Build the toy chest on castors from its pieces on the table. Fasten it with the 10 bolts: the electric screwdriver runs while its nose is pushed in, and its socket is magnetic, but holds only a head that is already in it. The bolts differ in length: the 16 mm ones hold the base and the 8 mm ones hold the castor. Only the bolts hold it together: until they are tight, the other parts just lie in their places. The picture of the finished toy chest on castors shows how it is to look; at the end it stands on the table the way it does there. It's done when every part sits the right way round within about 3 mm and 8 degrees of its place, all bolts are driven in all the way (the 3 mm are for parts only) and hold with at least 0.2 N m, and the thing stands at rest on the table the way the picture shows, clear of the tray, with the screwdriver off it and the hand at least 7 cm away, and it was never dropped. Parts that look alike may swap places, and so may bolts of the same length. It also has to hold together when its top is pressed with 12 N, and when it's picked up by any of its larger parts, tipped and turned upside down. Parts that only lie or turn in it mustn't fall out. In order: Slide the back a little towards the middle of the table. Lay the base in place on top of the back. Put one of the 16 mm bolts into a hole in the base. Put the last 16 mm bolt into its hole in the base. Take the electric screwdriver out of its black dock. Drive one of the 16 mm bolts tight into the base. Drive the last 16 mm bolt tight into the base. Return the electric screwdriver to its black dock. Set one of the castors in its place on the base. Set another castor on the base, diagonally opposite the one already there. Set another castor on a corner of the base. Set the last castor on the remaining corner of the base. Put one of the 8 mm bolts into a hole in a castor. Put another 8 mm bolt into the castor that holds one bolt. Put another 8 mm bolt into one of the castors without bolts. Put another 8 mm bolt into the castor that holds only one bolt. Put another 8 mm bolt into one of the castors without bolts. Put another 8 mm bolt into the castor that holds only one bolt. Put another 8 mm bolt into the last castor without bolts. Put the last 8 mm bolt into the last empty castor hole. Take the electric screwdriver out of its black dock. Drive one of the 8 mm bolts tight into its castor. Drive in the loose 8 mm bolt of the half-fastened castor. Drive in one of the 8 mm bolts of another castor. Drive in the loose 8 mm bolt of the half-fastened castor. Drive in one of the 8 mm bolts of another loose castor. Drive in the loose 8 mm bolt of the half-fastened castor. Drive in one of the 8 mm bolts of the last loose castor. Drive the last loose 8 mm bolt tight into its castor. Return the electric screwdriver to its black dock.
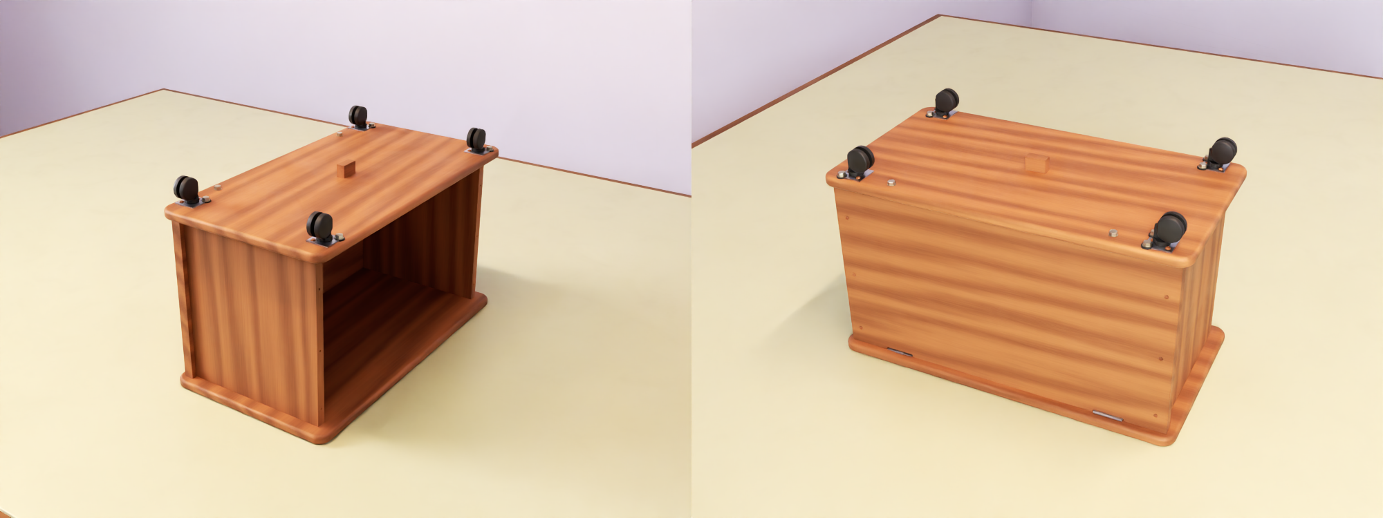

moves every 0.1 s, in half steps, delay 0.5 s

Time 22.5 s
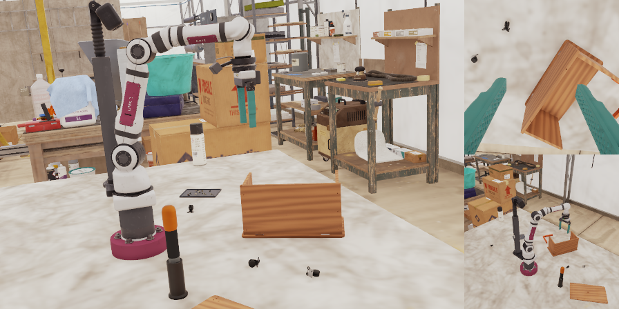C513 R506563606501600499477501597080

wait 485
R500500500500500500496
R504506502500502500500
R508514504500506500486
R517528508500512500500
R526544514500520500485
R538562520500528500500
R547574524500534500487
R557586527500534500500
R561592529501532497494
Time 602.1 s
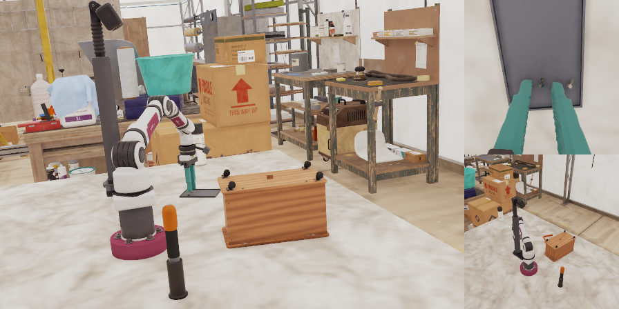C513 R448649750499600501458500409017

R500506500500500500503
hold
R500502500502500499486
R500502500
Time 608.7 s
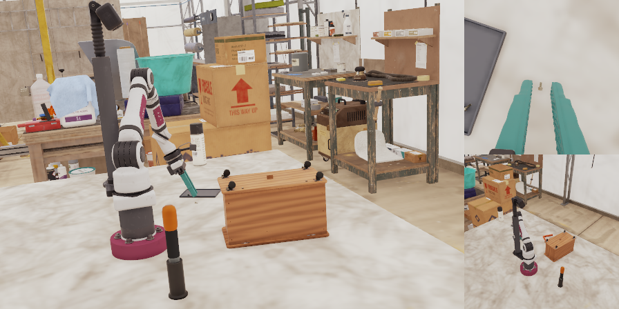C513 R455644717543590500498501400021

R497522499500498457500
R497522499500498468500
R500516500499500481500
R500512500501500490500
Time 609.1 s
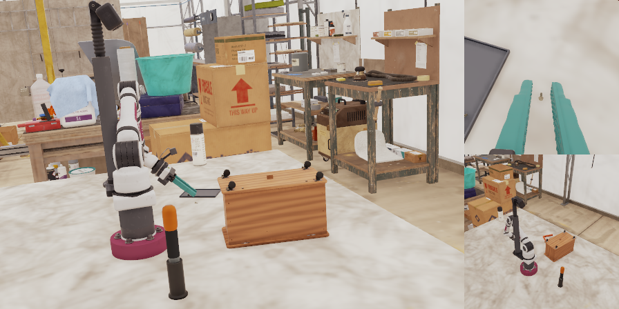C513 R456644718576565500499502400021

R500508500
hold
hold
hold
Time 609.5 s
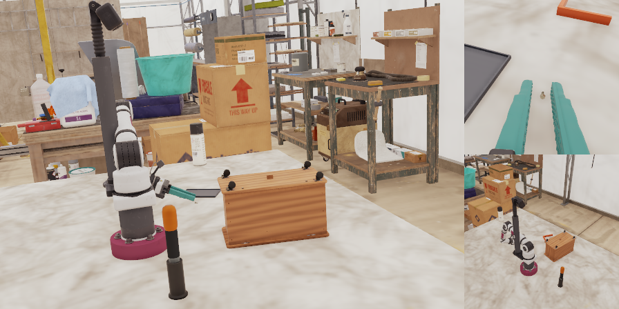C513 R455647718591541501500502400021

hold
hold
hold
hold
hold
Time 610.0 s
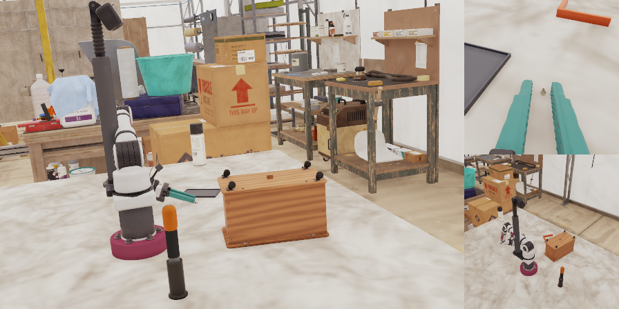C513 R455649718592539501500503400021

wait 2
R500500500500500500503
R502500499
R503500498500502500493
R503502498
R503504498500502500488
R505506497
R506506498
R504506499
R503504501
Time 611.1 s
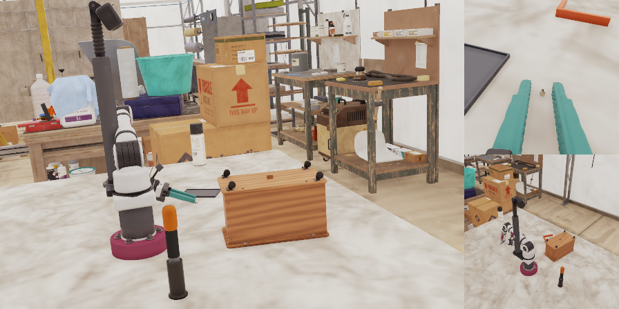C513 R455649718592539500499503400024

hold
hold
hold
hold
